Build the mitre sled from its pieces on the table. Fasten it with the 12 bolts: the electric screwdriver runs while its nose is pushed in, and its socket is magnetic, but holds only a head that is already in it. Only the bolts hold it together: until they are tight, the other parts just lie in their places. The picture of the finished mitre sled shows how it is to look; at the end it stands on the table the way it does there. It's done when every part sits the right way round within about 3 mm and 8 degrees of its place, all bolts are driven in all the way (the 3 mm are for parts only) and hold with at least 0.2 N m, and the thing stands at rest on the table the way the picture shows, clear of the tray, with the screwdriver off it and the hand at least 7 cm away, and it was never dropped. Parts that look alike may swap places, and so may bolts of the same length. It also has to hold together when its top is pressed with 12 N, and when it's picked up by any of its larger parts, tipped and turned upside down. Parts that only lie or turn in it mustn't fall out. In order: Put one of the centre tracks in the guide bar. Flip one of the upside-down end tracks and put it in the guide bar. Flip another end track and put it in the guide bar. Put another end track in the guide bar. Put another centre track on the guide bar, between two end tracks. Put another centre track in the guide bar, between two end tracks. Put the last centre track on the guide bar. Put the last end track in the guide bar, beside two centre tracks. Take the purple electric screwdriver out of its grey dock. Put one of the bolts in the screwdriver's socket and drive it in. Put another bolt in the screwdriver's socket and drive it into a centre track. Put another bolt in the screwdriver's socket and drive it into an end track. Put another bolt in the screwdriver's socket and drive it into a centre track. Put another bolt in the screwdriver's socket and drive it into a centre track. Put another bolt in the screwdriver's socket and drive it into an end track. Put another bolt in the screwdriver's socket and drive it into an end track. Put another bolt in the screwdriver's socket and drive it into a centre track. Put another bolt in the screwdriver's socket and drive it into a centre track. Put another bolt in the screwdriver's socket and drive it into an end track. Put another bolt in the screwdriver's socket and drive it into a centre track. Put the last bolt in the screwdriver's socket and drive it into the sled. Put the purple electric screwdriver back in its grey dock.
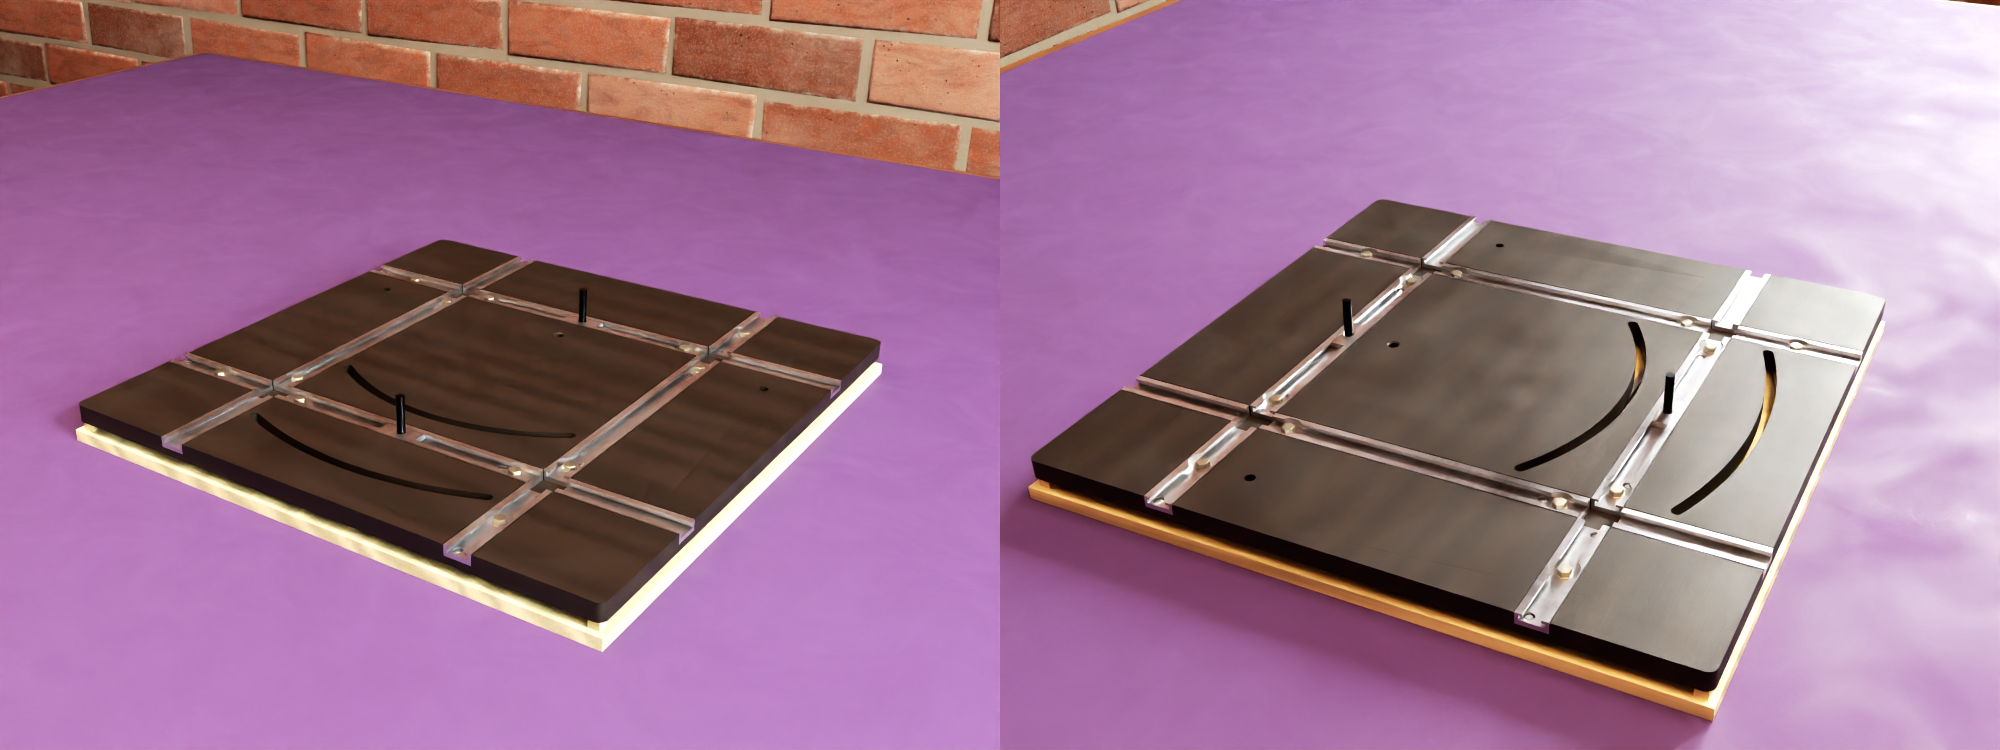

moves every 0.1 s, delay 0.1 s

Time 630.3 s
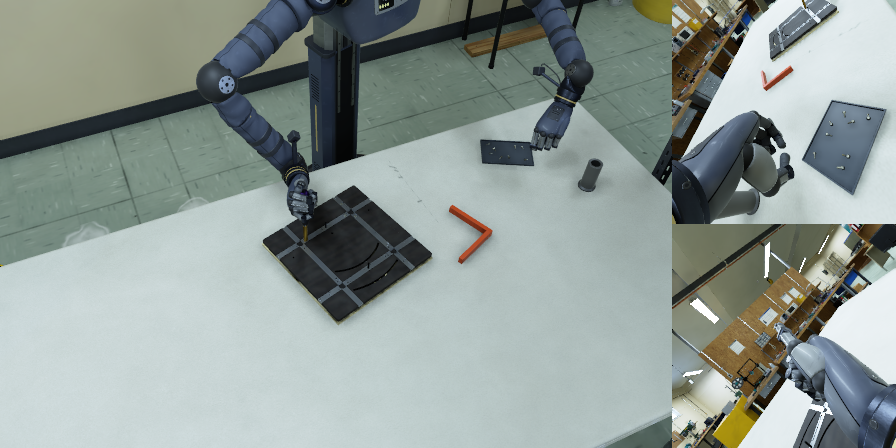C550 R492793510579488440439480424000t566595580i521534565m506530559r489526554l472540572e430742558 L641822591500600500560501580001t518465606i519441608m507457574r490460566l478461559e643759684

hold
hold
hold
hold
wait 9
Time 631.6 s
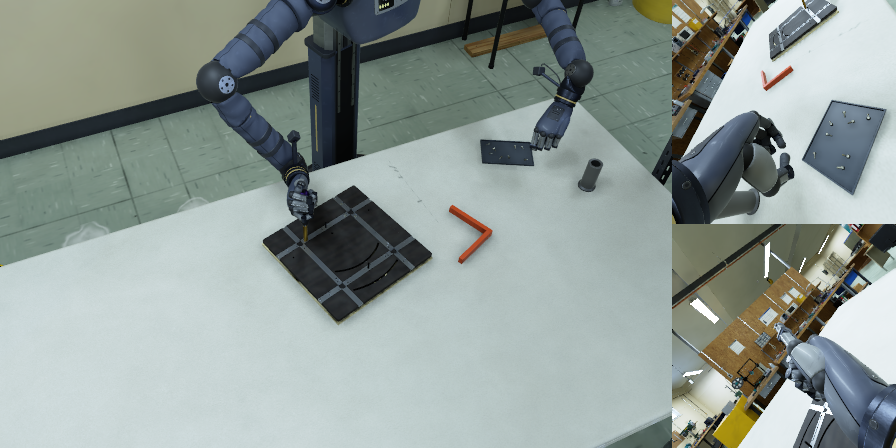C550 R492793510579488440439480424000t566595580i521534565m506530559r489526554l472540572e430742558 L641822591500600500560501580001t518465606i519441608m507457574r490460566l478461559e643759684

hold
hold
R500503500 L498501499500503500500
R500500500 L497503500500507500500
R500495499 L494504500500511501500
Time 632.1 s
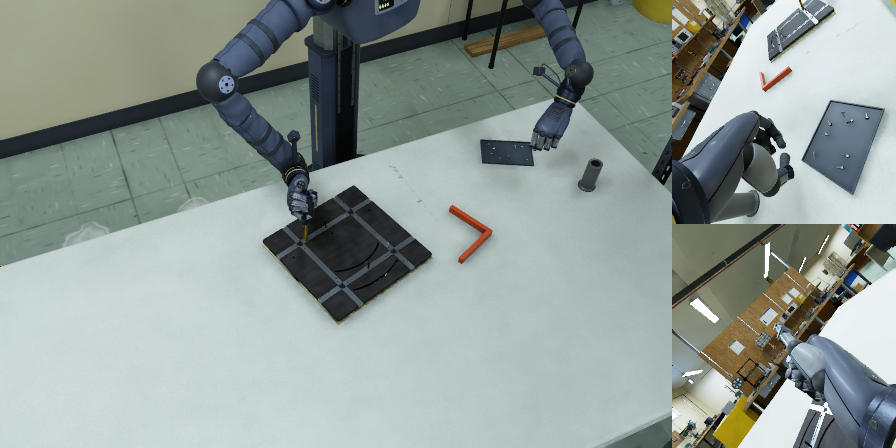C550 R492793510579488440439480424000t566595580i521534565m506530559r489526554l472540572e430741559 L640823591500600500564501577001t518465606i519441608m507457574r490460566l478461559e642760683

R501490500 L492505500500515501500
R503483502 L491506501500518501500
R508477505499499499500 L491507502500519501500
R518479511500498500500 L490507502500519501500
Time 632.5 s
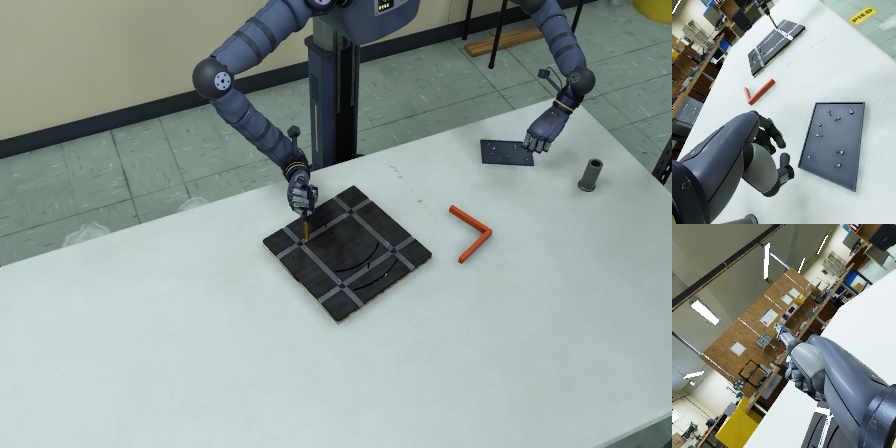C550 R493787511579486440439481424000t566595580i521534565m505530559r489526554l472540572e428738559 L636826591498600500581502558001t518465606i519441608m507457574r490460566l478461559e641761677

R530484515500496500500 L489507502500519501500
R539489518500495500500 L489507502499519501500
R543493520500494500500 L491507502500518501500
R544495522500493500500e515515491 L491507502500518500500
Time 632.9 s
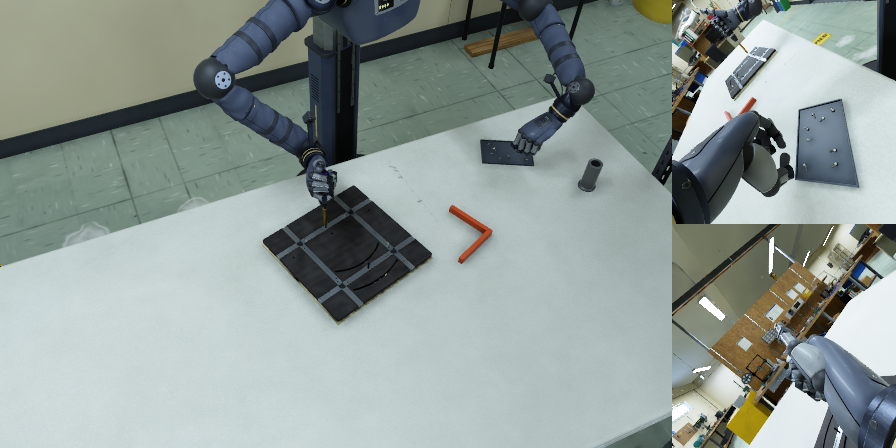C550 R509781519583486445444481420000t566595580i521534565m505530559r489526554l472540572e430741558 L631829592496600500594503533001t518465606i519441608m507457574r490460566l478461559e639762670

R544496523500491500500 L490507502500519500500
R544495524500489501500 L491507502500519501500
R544495525500487501500 L491507501500519501500
R544495525500486501500 L491506501500519501500
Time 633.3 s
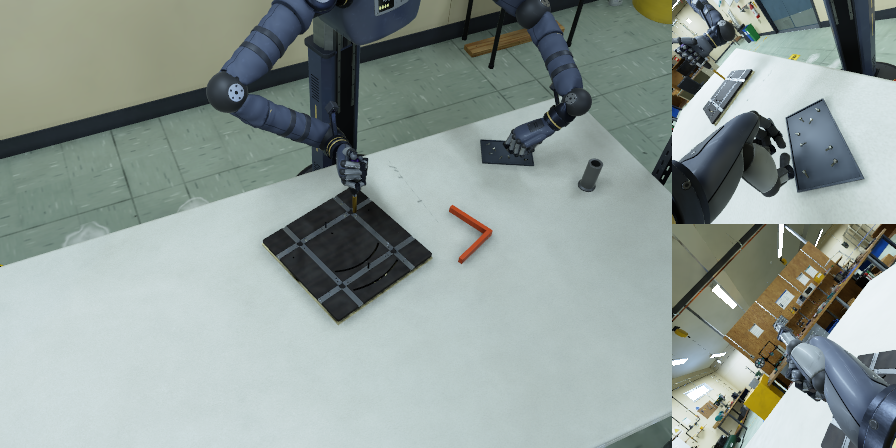C550 R528780530590486459457481412000t566595580i521534565m505530559r489526554l472540572e437747555 L627832593496600501600504505001t518465606i519441608m507457574r490460566l478461559e636763662

R544495525500485500500e517510492 L491506501500519501500
R543495526500483500500 L492509501500516501500
R543496525500482501500 L493511501500512500500
R541496524500481501500 L496510501500508500500
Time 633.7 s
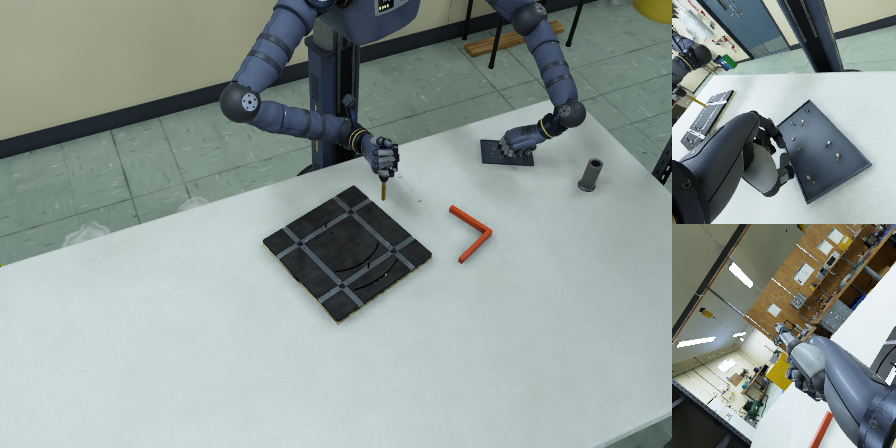C550 R548778541597486482479481404000t566595580i521534565m505530559r489526554l472540572e445752552 L624835593495600502598506481001t518465606i519441608m507457574r490460566l478461559e632764655

R539495524500481501500e516502492 L498507501
R535495523500481501500 L500504501
R532496521500481501500 L500502500
R529497520500481501500
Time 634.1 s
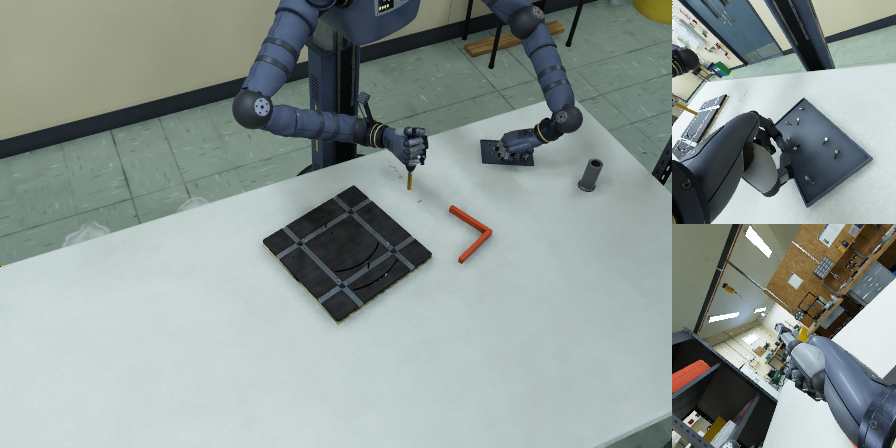C550 R564776553598485509507481402000t566595580i521534565m505530559r489526554l472540572e452753549 L624838593495600502597506478001t518465606i519441608m507457574r490460566l478461559e631764653

R527497519500482501500e514496493
R526497519500483501500
R524497518500484502500
R518498514500488502500
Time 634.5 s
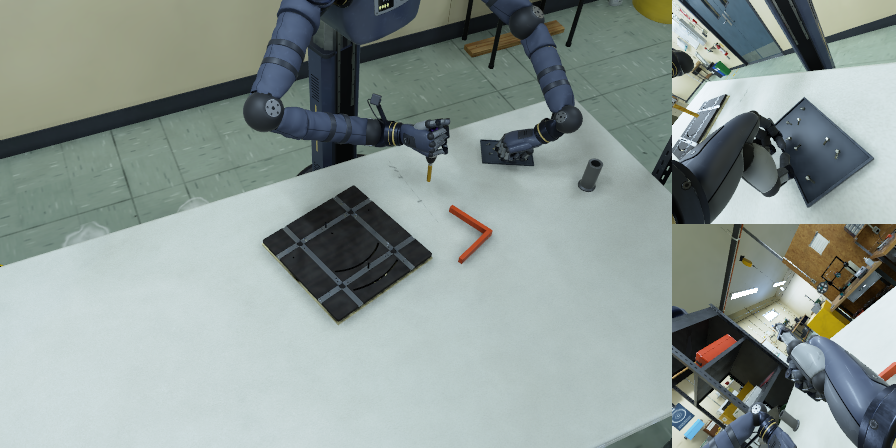C550 R575775562593486534531481407000t566595580i521534565m505530559r489526554l472540572e458753546 L623838593495600502597506478001t518465606i519441608m507457574r490460566l478461559e630764653

R510498508500493501500
R504498503500497500500
hold
hold
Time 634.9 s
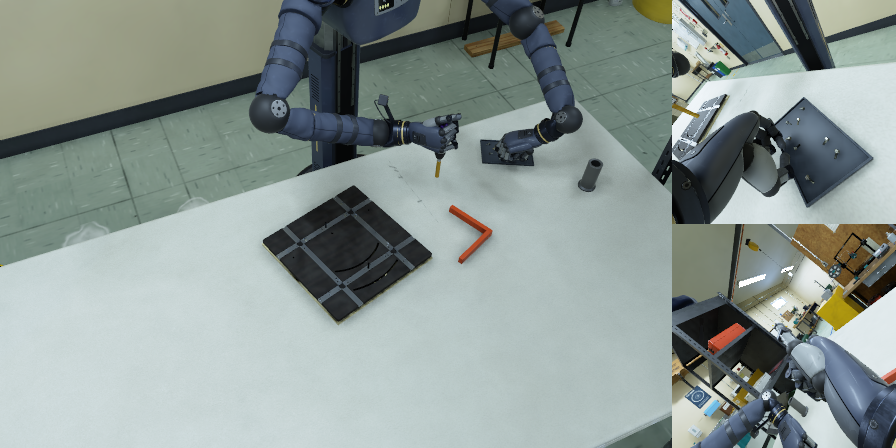C550 R578774564590486540537481409000t566595580i521534565m505530559r489526554l472540572e460753545 L623838593495600502597506478001t518465606i519441608m507457574r490460566l478461559e630764653

R500500500500500501500
hold
R499499501499500501500
R499499501
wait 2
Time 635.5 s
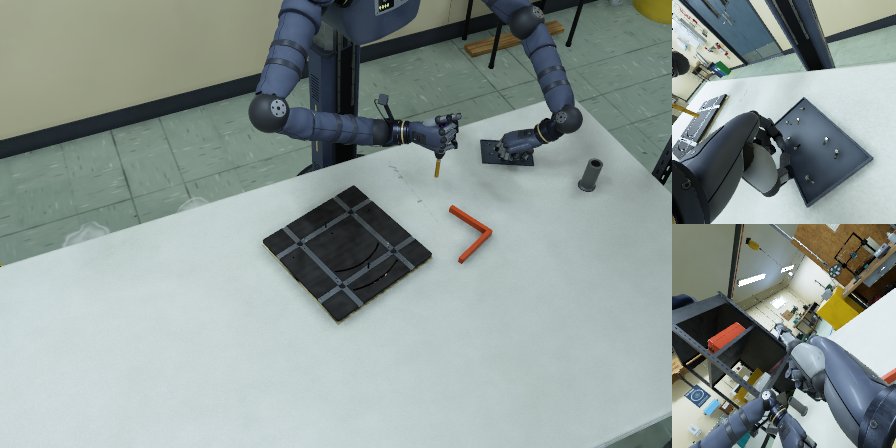C550 R578774565591487540538481409000t566595580i521534565m505530559r489526554l472540572e460753545 L623838593495600502597506478001t518465606i519441608m507457574r490460566l478461559e630764653

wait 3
L500500501
L500501504
L500502507
L500503510
L501505512
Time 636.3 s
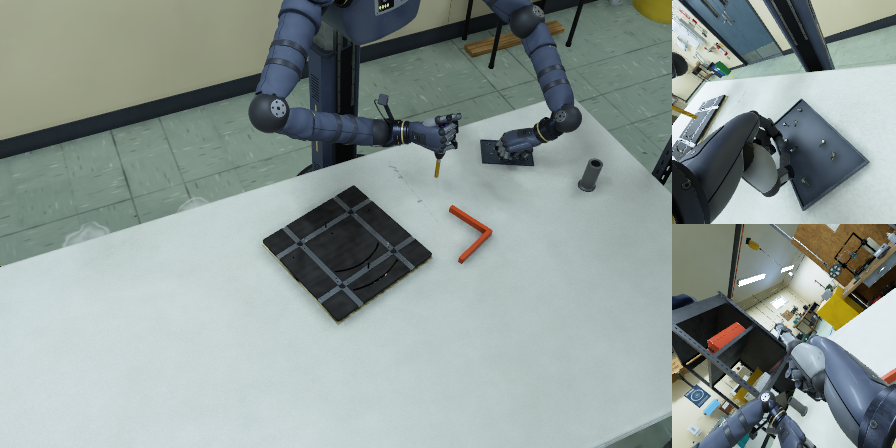C550 R578774565591487540538481409000t566595580i521534565m505530559r489526554l472540572e460753545 L623838596495600502597506478001t518465606i519441608m507457574r490460566l478461559e631764656

L500506509
L500506505
L500505502
L500503500
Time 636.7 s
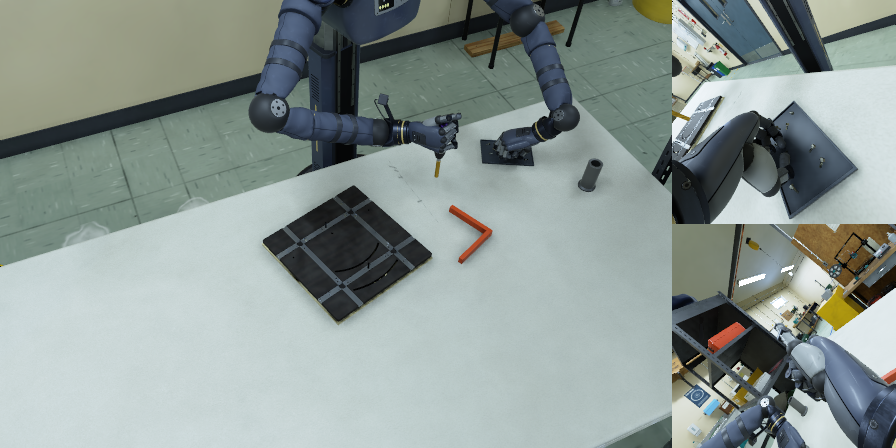C550 R578774565591487540538481409000t566595580i521534565m505530559r489526554l472540572e460753545 L624841598495600502597506478000t518465606i519441608m507457574r490460566l478461559e632766658

L499501500
hold
Lt499496500i500505500
Lt500496500
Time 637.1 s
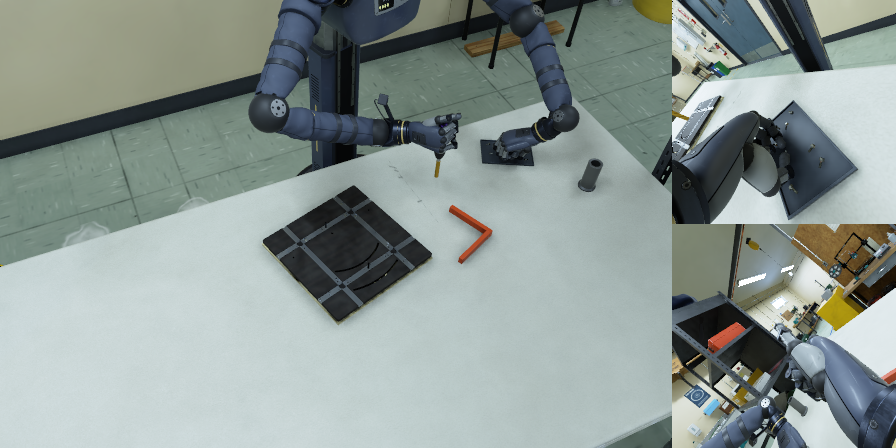C550 R578774565591487540538481409000t566595580i521534565m505530559r489526554l472540572e460753545 L623841598495600502597506478000t518464606i519442608m507457574r490460566l478461559e632766658

Li500505500
Lt500497500i500504500
hold
Lt500502500i500501500
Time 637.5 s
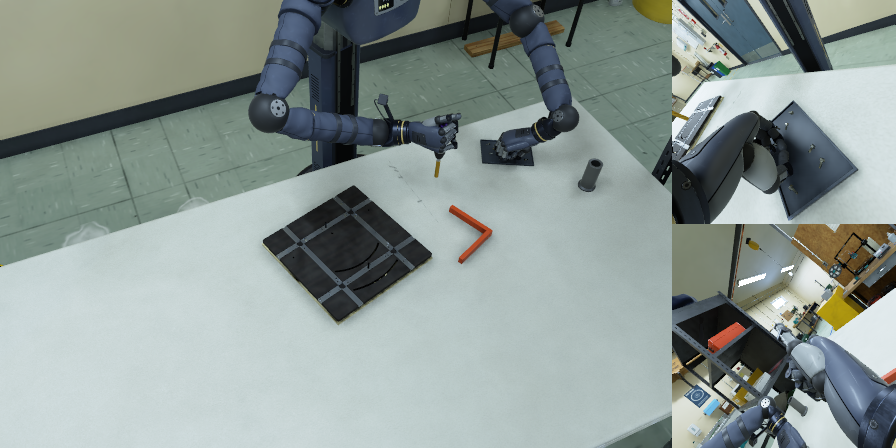C550 R578774565591487540538481409000t566595580i521534565m505530559r489526554l472540572e460753545 L623841598495600502597506478000t517460606i519447608m507457574r490460566l478461559e632766658

Lt500499499i500502499m500500499r500500499l501500499
Lt501498498i501503498m500500497r500500497l501500497
L500496500
L500490501m500500497r500500497
